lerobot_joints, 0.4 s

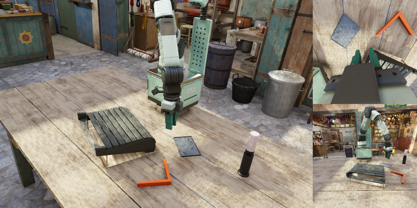R joints -25 40 22 113 -21 30 -46, 328 282 160, -1 6 -100, 96 28 0, 28. Camera 998 838 713, -63 -62 -47, -71 70 5
{"j1.pos": -25.0, "j2.pos": 39.8, "j3.pos": 21.7, "j4.pos": 112.7, "j5.pos": -21.4, "j6.pos": 29.5, "j7.pos": -46.0, "grip.pos": 30}

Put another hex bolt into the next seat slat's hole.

{"j1.pos": -29.6, "j2.pos": 43.5, "j3.pos": 25.1, "j4.pos": 115.2, "j5.pos": -33.3, "j6.pos": 28.2, "j7.pos": -59.9, "grip.pos": 30}
